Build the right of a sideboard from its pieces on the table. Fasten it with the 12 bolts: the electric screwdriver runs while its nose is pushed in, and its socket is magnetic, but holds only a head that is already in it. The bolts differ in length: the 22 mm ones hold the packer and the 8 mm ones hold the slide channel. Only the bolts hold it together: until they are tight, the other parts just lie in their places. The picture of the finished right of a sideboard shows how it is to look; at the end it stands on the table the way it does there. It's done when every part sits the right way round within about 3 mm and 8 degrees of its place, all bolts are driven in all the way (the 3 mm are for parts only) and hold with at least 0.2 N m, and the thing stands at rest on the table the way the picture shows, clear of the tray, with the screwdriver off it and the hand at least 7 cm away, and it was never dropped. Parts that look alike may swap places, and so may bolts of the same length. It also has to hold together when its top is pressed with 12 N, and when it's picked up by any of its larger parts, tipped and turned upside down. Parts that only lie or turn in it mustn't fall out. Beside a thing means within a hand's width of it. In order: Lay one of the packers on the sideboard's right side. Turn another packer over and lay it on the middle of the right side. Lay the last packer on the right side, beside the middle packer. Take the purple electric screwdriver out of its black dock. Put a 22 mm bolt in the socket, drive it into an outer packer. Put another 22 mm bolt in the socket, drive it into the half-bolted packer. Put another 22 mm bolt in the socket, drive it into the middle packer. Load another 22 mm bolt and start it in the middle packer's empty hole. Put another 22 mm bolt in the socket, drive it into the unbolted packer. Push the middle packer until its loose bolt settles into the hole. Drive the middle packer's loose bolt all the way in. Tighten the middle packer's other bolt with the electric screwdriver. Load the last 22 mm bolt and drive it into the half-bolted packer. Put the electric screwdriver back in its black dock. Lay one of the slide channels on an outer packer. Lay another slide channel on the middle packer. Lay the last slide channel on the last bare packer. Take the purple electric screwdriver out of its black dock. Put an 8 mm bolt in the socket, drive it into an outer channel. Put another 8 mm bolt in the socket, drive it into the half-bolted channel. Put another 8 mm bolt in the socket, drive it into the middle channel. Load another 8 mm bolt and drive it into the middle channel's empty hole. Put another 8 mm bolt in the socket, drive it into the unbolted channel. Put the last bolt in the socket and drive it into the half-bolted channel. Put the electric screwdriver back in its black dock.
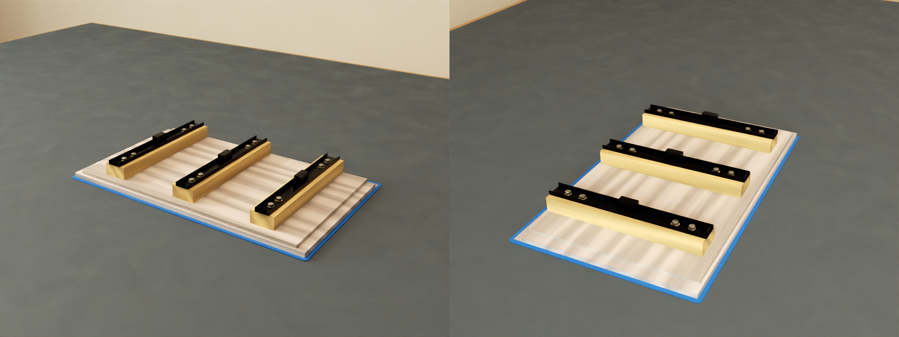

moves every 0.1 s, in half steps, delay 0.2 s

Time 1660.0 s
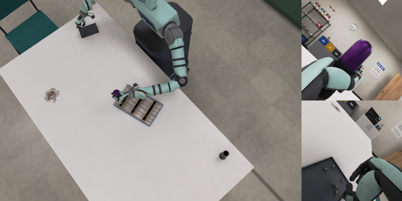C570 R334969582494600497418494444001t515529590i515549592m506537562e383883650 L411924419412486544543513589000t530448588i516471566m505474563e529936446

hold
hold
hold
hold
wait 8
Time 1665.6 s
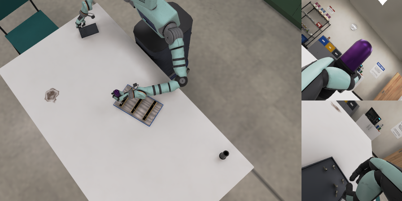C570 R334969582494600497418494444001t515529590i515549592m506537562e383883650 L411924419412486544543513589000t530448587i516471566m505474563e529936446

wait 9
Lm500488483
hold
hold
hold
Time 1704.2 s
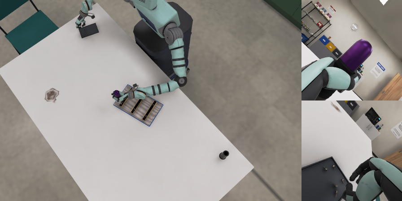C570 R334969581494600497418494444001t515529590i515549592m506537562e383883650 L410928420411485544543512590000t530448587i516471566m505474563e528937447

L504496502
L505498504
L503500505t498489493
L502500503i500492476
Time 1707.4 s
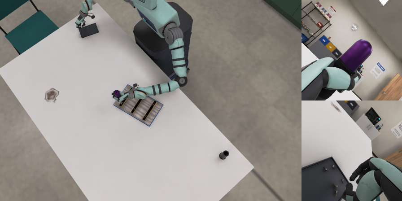C570 R334969582494600497418494444001t515529590i515549592m506537562e383883650 L411927420411485544542512590000t530448587i516471566m505474563e528937447

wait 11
Li500492476
hold
hold
Lm500489483
Lt499489493
hold
Li501492476
hold
hold
Lt498489493
hold
hold
hold
hold
L501498502
L502502503
L504502502
L503502501
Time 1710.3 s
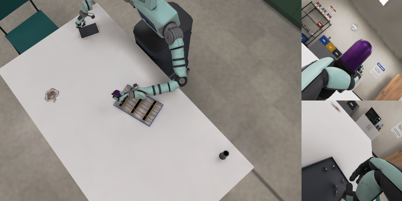C570 R334969582494600497418494444001t515529590i515549592m506537562e383883650 L411928420411485544542512590000t530448587i516471566m505474563e528938447

L503500501
L503500501
hold
L502498503t497489493
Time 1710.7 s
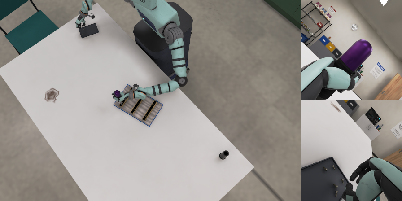C570 R334969582494600497418494444001t515529590i515549592m506537562e383883650 L411929420412485544542512590000t530448587i516471566m505474563e528937447

hold
hold
hold
hold
Lt498489493
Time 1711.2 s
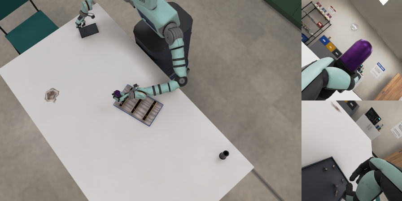C570 R334969582494600497418494444001t515529590i515549592m506537562e383883650 L411929420411485544543513590000t530448587i516471566m505474563e528938447

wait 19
Lt499489493
hold
hold
hold
Lt498489493
hold
hold
hold
Li500492476
hold
hold
hold
hold
hold
hold
hold
Li501492476
hold
Lt497489493
hold
hold
hold
hold
Lt498489493
hold
hold
hold
hold
hold
hold
L503498501
L500502500
L500504500
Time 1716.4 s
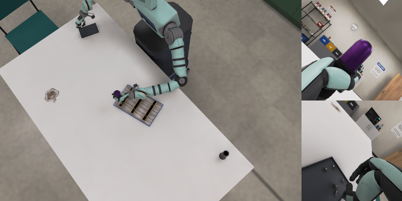C570 R334969582494600497418494444001t515529590i515549592m506537562e383883650 L411929420411485544543513590000t530448587i516471566m505474563e528937447

hold
L503504501501500502500
hold
L502504499
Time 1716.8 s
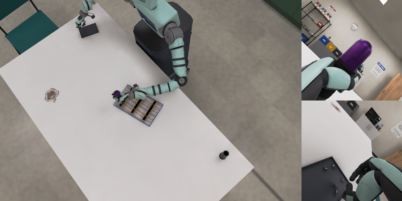C570 R334969582494600497418494444001t515529590i515549592m506537562e383883650 L411930420411485544543512590000t530448587i516471566m505474563e528937447

hold
hold
L503504501
hold
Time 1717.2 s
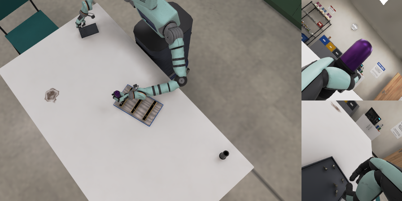C570 R334969582494600497418494444001t515529590i515549592m506537562e383883650 L411930420411485544543512590000t530448587i516471566m505474563e528937447

hold
L503504501502500503500
L503504501t499489493
L503504501
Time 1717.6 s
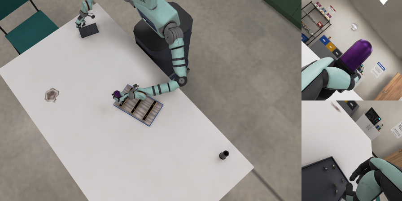C570 R334969582494600497418494444001t515529590i515549592m506537562e383883650 L411931420411485544542513590000t530448587i516471566m505474563e528937447

hold
Lt498489493
hold
L503506501i500492476
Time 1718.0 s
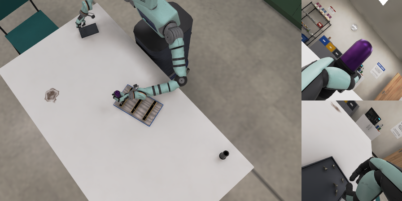C570 R334969582494600497418494444001t515529590i515549592m506537562e383883650 L411930420411485544542513590000t531448587i516471566m505474563e528937447

L503506501m499488484
hold
hold
hold
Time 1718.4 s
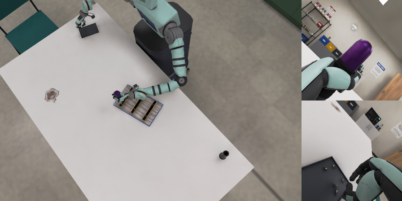C570 R334969582494600497418494444001t515529590i515549592m506537562e383883650 L411931420411485544543513590000t531448587i516471566m504474564e528937447

hold
Lm500489483
hold
L503506501
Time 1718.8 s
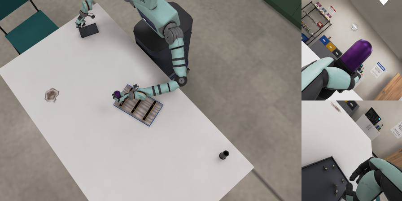C570 R334969582494600497418494444001t515529590i515549592m506537562e383883650 L411931420411485544542513590000t531448587i516471566m504474564e528937447

hold
Lt497489493
hold
Li501492476m501489483
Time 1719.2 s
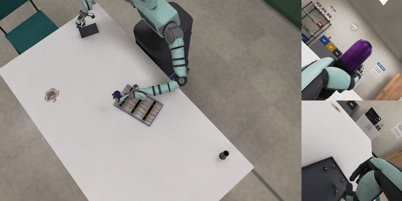C570 R334969582494600497418494444001t515529590i515549592m506537562e383883650 L411931420411485544543513590000t531448587i516471566m504474564e528937447

hold
hold
hold
L503504501t498489493
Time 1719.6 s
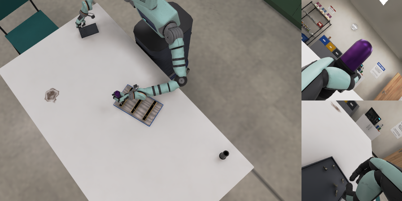C570 R334969582494600497418494444001t515529590i515549592m506537562e383883650 L411931420411485544543513590000t530448587i516471566m505474564e528937447

L503506501
hold
Lm500489483
hold
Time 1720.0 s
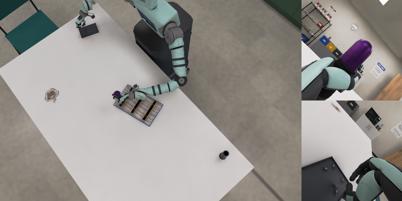C570 R334969582494600497418494444001t515529590i515549592m506537562e383883650 L411931420411485544542513590000t530448587i516471566m505474564e528938447

hold
hold
hold
hold
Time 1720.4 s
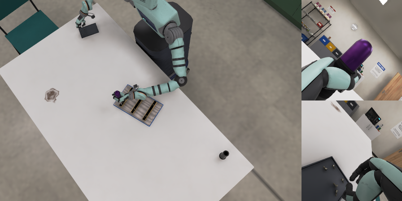C570 R334969582494600497418494444001t515529590i515549592m506537562e383883650 L411931420411486544543513590000t530448587i516471566m505474564e528937447

hold
hold
Lm499489483
hold
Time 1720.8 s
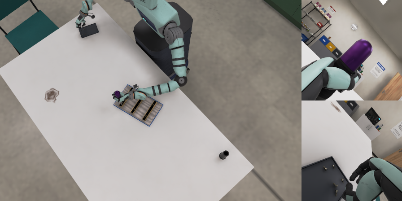C570 R334969582494600497418494444001t515529590i515549592m506537562e383883650 L411931420411486544543513590000t530448587i516471566m505474564e528937447

hold
hold
Lm500489482
hold
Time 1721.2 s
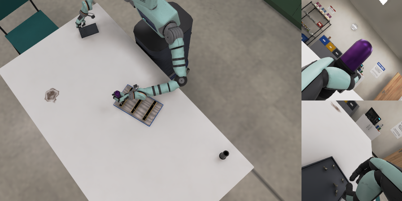C570 R334969582494600497418494444001t515529590i515549592m506537562e383883650 L411931420411485544543513590000t530448587i516471566m504474564e528937447

Li500492476
hold
hold
hold
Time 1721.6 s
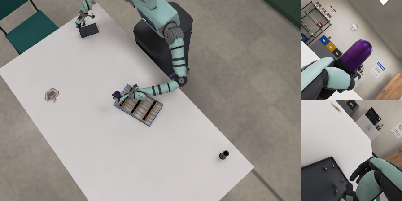C570 R334969582494600497418494444001t515529590i515549592m506537562e383883650 L411931420411485544543513590000t530448587i516471566m504474563e528937447

hold
hold
hold
Lt499489493
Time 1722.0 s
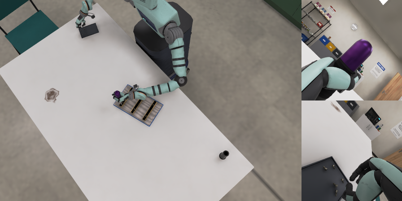C570 R334969582494600497418494444001t515529590i515549592m506537562e383883650 L411931420411485544543513590000t530448587i516471566m504474563e528937447

hold
Lm501489483
Lt498489493i501492476
hold
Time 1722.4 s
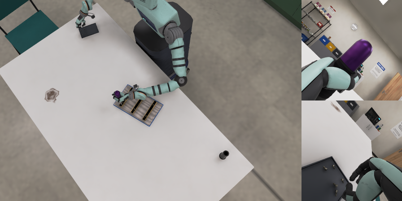C570 R334969582494600497418494444001t515529590i515549592m506537562e383883650 L411931420411485544543513590000t531448587i516471566m505474563e528937447

hold
hold
hold
hold
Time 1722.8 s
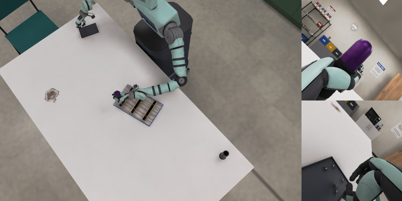C570 R334969582494600497418494444001t515529590i515549592m506537562e383883650 L411931420411486544543513590000t531448587i516471566m505474563e528937447

Lm500489482
hold
hold
Lm499489483
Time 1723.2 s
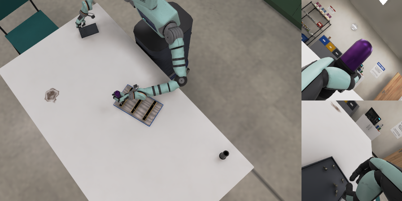C570 R334969582494600497418494444001t515529590i515549592m506537562e383883650 L411931420411486544543513590000t531448587i516471566m505474563e528937447

hold
hold
Li500492476
Lt497489493
